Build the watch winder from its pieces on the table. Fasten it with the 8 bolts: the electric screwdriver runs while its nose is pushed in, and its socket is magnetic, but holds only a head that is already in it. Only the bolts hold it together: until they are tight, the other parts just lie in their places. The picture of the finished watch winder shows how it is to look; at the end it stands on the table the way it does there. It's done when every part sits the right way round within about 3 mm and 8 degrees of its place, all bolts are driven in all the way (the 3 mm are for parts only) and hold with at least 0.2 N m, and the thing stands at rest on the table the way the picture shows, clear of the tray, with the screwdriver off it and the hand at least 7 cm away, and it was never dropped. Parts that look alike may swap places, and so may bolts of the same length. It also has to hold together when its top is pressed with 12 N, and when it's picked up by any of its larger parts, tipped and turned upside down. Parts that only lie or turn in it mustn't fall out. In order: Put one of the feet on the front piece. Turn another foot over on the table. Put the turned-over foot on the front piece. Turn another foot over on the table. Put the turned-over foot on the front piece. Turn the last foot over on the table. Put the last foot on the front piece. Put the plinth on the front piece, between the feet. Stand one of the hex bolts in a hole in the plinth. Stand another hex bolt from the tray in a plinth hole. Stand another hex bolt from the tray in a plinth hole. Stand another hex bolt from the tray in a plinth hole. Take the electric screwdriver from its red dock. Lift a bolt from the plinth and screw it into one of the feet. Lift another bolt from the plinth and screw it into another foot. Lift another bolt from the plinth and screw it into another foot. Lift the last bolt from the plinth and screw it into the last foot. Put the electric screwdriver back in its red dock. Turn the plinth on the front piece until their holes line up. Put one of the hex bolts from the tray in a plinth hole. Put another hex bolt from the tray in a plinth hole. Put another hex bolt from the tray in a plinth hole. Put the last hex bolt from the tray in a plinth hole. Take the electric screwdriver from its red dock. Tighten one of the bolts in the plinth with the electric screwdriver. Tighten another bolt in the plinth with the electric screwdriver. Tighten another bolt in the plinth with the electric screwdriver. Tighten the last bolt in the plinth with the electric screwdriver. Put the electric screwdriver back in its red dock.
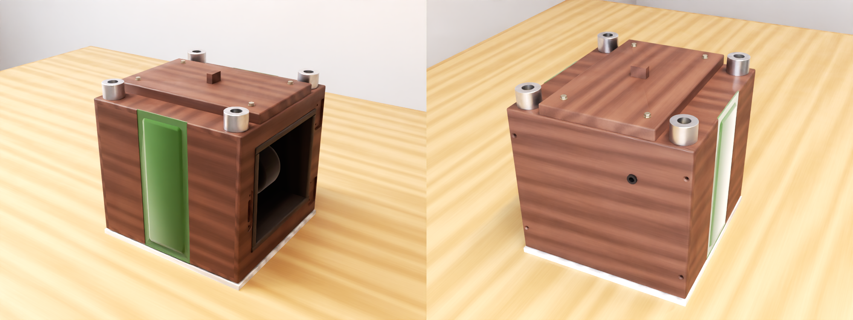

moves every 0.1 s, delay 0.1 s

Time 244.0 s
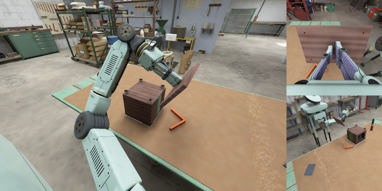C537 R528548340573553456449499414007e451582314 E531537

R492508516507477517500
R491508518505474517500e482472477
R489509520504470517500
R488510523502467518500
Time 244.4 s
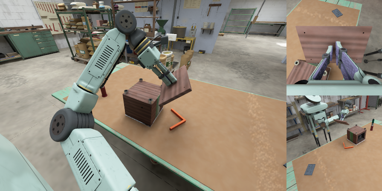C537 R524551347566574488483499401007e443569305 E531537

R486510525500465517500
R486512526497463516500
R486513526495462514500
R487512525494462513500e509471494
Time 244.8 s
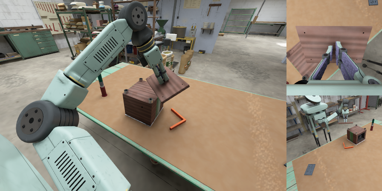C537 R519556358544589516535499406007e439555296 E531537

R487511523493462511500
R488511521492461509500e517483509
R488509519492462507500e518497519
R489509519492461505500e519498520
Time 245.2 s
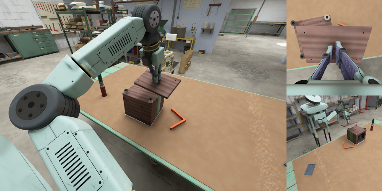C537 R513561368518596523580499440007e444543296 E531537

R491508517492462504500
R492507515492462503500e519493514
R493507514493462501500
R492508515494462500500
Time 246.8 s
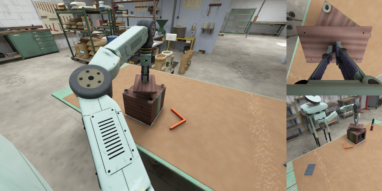C537 R501574390499600500496500600007e465539311 E531537

R499514503500486500500
R499512501
R500508500
R500504500501500499500
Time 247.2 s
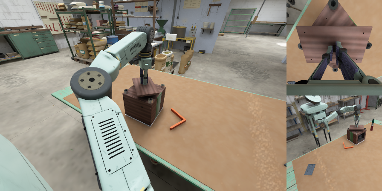C537 R500579391500600500478500598007e465541312 E531537

hold
R500499500500500500500
hold
R500499500
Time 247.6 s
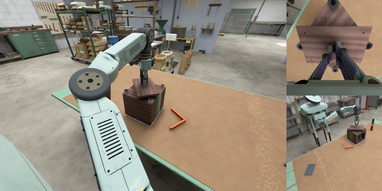C537 R500580391500600500478500598007e464541311 E531537

hold
hold
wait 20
R500501500
R500503500500499500500
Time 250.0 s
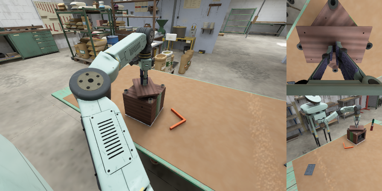C537 R500580391500600500478500598007e464541311 E531537

R500505500
R500505500
R500505500
R500505500
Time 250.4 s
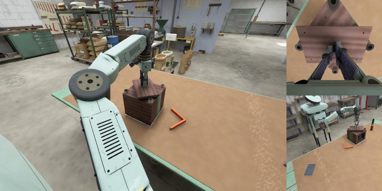C537 R500583391500600500477500597007e463542311 E531537

R500505500
R500504500
R500504500
R500505499
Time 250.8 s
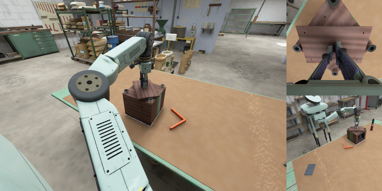C537 R500585391500600500477500597007e462543311 E531537

R500505499e497506501
R500505500
R501505500
R500499500
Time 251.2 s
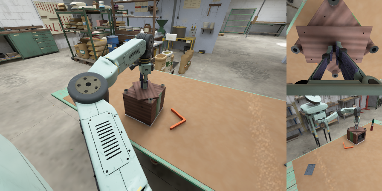C537 R500586391500600500477500597007e461545312 E531537

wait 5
R500500500
hold
R500501500
hold
hold
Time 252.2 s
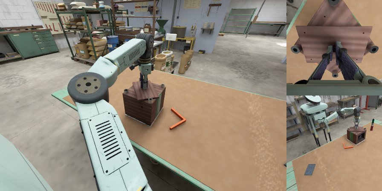C537 R500586391500600500477500597007e461544312 E531537

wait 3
R500501500500500500514
R500501500500500500512
hold
hold
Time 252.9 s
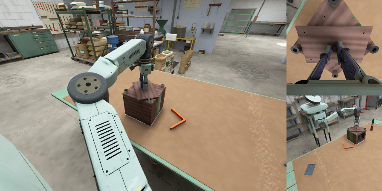C537 R500586391500600500477500597020e461545312 E531537

hold
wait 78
R500498500
R500491500
R500483500
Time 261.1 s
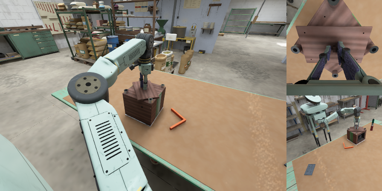C537 R500586391500600500477500597019e461544312 E531537

R501475500
R501473500
R500479499
R500486500
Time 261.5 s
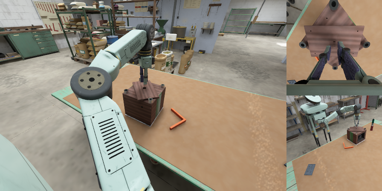C537 R500576391500600500477500597019e465541312 E531537

R500492501
R500496501
hold
hold
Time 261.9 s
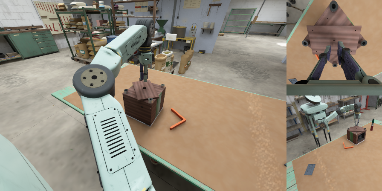C537 R501572391500600500478500597019e467539312 E531537

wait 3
B501498500
B504494500
B508487500
B513480500
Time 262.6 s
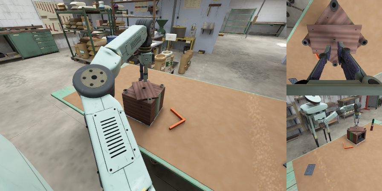C537 R500572391500600500477500597019e467539312 E531537

B517473500
B520467500
B522464500
B524462500
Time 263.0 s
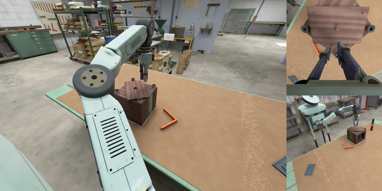C537 R500572391500600500477500597019e467539312 E531537

B526460500
B525460499
B525460499
B524462500
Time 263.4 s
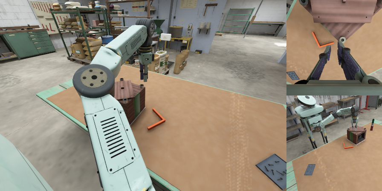C537 R500572391500600500477500597019e464539312 E531537

B521466500
B518471500
B514477500
B511483500
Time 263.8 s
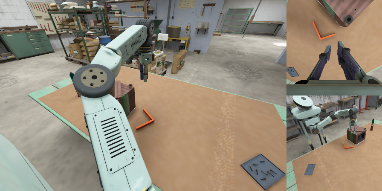C537 R500572391500600500478500597019e465539312 E531537

B507490500
hold
hold
hold
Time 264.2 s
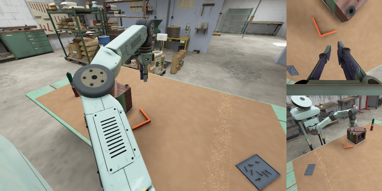C537 R500572391500600500477500597019e467539312 E531537

hold
hold
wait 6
E494501
E474508
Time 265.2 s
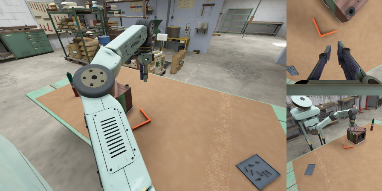C537 R500572391500600500477500597019e467539312 E531537

E446516
E424523
E422523
E443517
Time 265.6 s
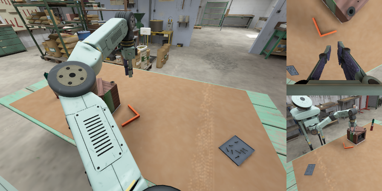C540 R472571390500600500461500592019e452538306 E521540

hold
hold
hold
hold
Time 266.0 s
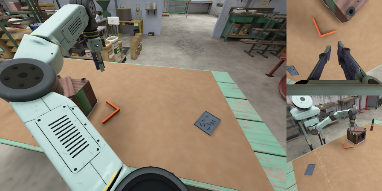C543 R441570382500600500444500583019e438537296 E510543

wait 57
R503501499
R508503498500501500500
R514505497500503500500
R519506496500504500500
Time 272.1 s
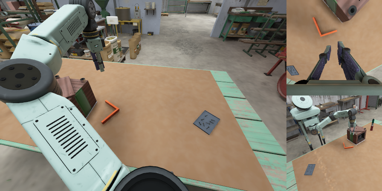C543 R442571381500600500444500583019e438537295 E510543

R530509493500505500500
R542512490500507500500
R550516488500509500500
R550517488500509499500
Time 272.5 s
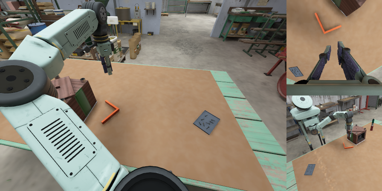C543 R455575378499600500450499587019e436536293 E510543

R551518488500509499500
R552517488499509499500
R553516487499509499500e502514514
R552516487500509499500e502519517
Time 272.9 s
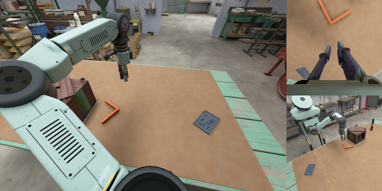C543 R476582373499600500462500593019e437536293 E510543

R551517487500510499500
R551517487500509500500
R551517487500509500500
R551517488500509499500e516505521
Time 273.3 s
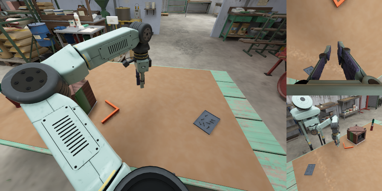C543 R498589368500600500475499597019e439541300 E510543

R549517489499509499500
R550517488500509499500
R551517487500509500500
R552518487500509500500
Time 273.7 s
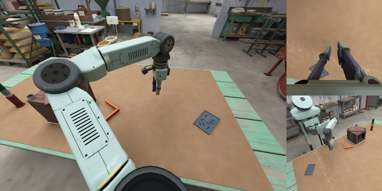C543 R520596362500600500489500599019e447542309 E510543

R552518488500509499500e529508525
R551517488500509499500
R551517488500509499500
R552517488500510500500
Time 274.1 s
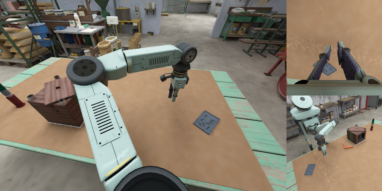C543 R542604357500600500502500600019e460545319 E510543

R551517489500509500500
R549517489500509499500
R550517489500509499500e540513515
R552519488501509499500
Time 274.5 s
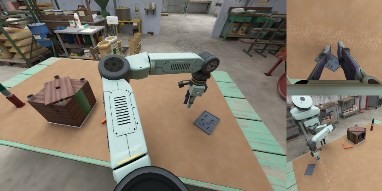C543 R564612352500600500516501599019e477548328 E510543

R551520488501509499500
R548520488500509499500
R545521488500508500500
R541521489501507500500
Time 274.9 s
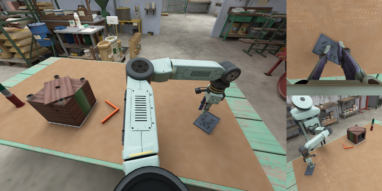C543 R586620347500600500530500596019e497553333 E510543

R528519493501505499500e526506501
R515516497
R505512500500501499500
R500508501
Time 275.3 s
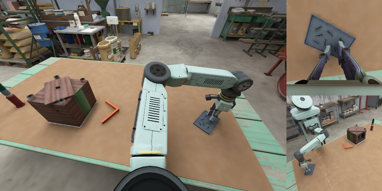C543 R599628343500600500537500593019e510557334 E510543

R499504501
hold
hold
R500500500
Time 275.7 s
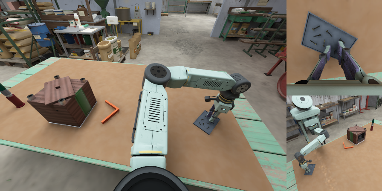C543 R599631343500600500537500593019e510558334 E510543

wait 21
R500500500500500500490
R501501500500501500500
R502503501500504500500
R503504501500504500500
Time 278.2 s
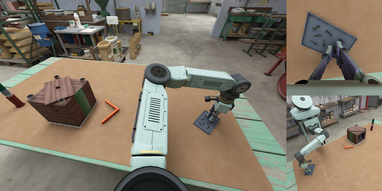C543 R599631343500600500538500592009e510558334 E510543

R503505501500503500500
R501505501
R500505500
R500504500
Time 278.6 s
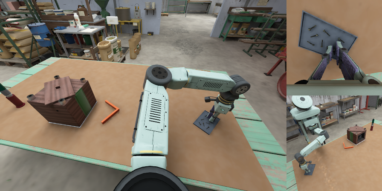C543 R600633344500600500542500591009e511560334 E510543

R500504500
R500500500
hold
hold
hold
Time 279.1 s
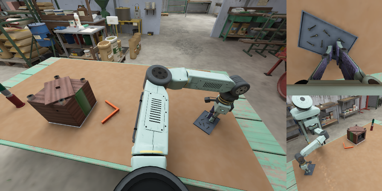C543 R600634344500600500542500591009e511560334 E510543

hold
hold
hold
R500502500
hold
R500503500
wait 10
R500503500500500500495
R500503500500500500495
R500503500500500500495
hold
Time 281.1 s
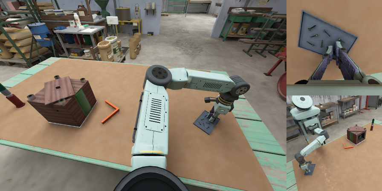C543 R600634344500600500542500591007e511560334 E510543

hold
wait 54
R500502500
R500499500
R500494500
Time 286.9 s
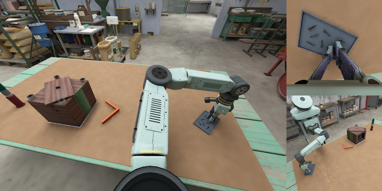C543 R600634344500600500542500591006e511560334 E510543

R496488501500502500500
R489483502500504500500
R478475504500509501500
R468468506501513502500
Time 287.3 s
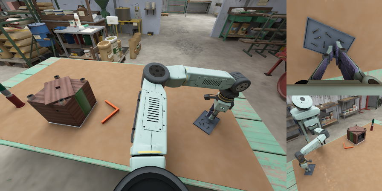C543 R597628344500600500546500589006e508557334 E510543

R460464507501516502500
R454466506501518502500
R454468507501519502500
R455468507501519503500
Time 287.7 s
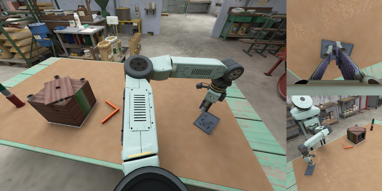C543 R579613347498600503566499575006e494550332 E510543

R456468507502518503500
R454468507502518502500e460491486
R452469506502519502500
R452471506503519503500
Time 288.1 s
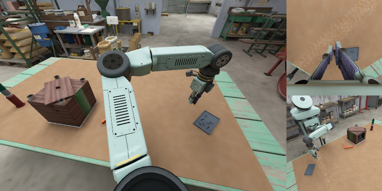C543 R560600350497600507583499555006e476544326 E510543

R451473506504519503500
R451476506505518503500
R448478505506518503500
R447480504507518503500e457506472
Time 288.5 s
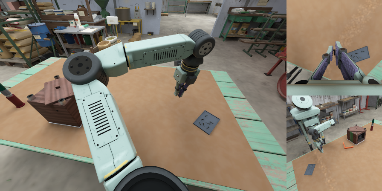C543 R539588352496599515596499530006e459542317 E510543

R448483503508517503500
R447484502509517502500
R447486501509517501500
R447489499510517501500
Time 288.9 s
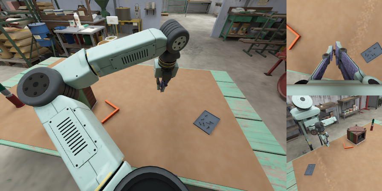C543 R517580353500596528600499504006e439545303 E510543

R446493499511516500500
R445495498512516499500
R444495497513516499500e466549451
R446495497512515498500
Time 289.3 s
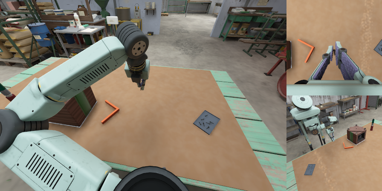C543 R493577352509590543598500479006e421559283 E510543

R446496497512514497500
R446497497512514497500
R446497497512513496500
R446498496512512495500
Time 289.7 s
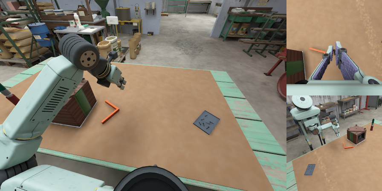C543 R470576351524580556591501459006e412582264 E510543

R445497493513511494500
R447497492513510494500
R447497492513509493500
R445497492513508493500
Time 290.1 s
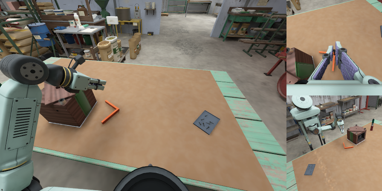C543 R443574348543562565583502444006e414605249 E510543

R447498490512506493500
R449498489512505492500
R448499488513504491500
R448499488513503491500
